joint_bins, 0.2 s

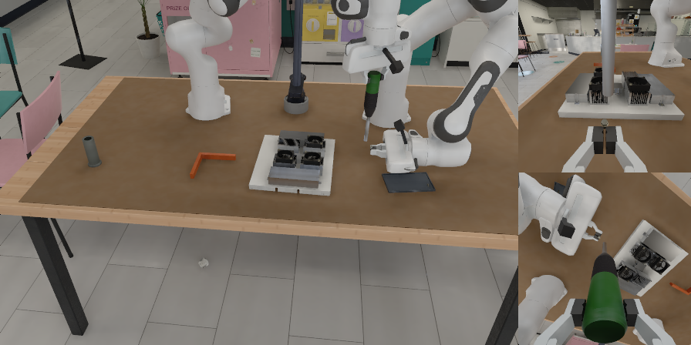R joints 36 37 34 68 -21 80 37, 449 251 352, 1 0 -100, 50 -87 0, 37. L joints -77 55 53 140 42 59 29, 450 279 104, -1 -100 -1, -100 1 0, 2. Camera 1746 107 939, -80 -12 -59, -13 99 -3

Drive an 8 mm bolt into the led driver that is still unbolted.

138 140 124 106 126 137 138 0 128 128 128 128 128 128 128 13
